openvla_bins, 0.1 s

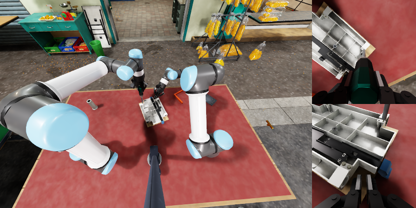R 1 -74 1042, -47 86 19, -79 -51 34, 7. L -123 -120 822, -2 59 81, -90 -37 24, 33. Camera 852, 0 -56 -83

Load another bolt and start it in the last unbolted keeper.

128 128 128 128 128 128 26 128 128 129 128 128 128 1
